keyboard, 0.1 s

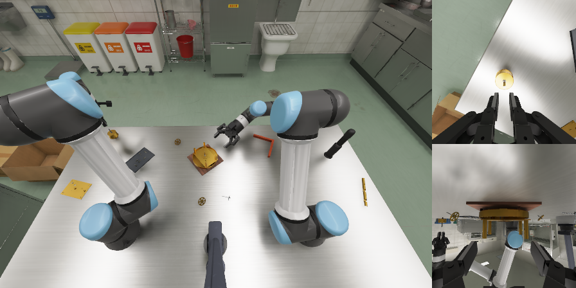R 27 772 595, -74 35 -58, 62 0 -79, 85. L -659 715 693, 1 100 0, 54 0 -84, 18. Camera 856, 0 80 60, 100 0 0

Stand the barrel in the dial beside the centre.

L> f3
